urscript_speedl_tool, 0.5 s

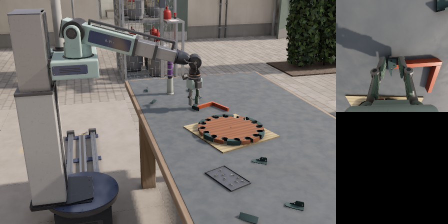R 137 691 1903, 0 100 0, 83 0 56, 29. Base. Camera 728, 0 37 93, 100 1 0

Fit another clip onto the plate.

speedl(in_tool([0.000, 0.000, 0.004, 0.00, 0.00, 0.00]), a=5)
rq_move(207)
set_base([0.000, 0.000, 0.000])
